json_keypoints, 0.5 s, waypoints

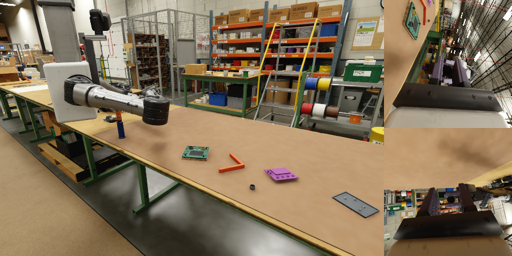R 420 -52 198, 32 56 -77, -87 50 0, 44. L 461 14 202, 33 -94 0, -1 0 100, 22. Base. Camera 170 -1258 537, 34 88 -35, 93 -37 -2
{"right": {"points": [382.0, -118.7, 289.4, 448.1, -67.7, 197.5, 392.6, -35.6, 197.7]}, "left": {"points": [421.5, 127.0, 201.2, 461.0, 13.8, 222.6, 461.4, 13.8, 180.7]}, "base": [0.0, 0.0, 0.000]}

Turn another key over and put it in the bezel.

{"right": {"points": [397.2, -93.4, 290.0, 460.3, -40.6, 198.0, 410.8, -12.0, 198.2]}, "left": {"points": [421.4, 127.1, 201.1, 461.0, 13.8, 219.0, 461.3, 13.8, 184.0]}, "base": [-0.1, 0.0, 0.000]}
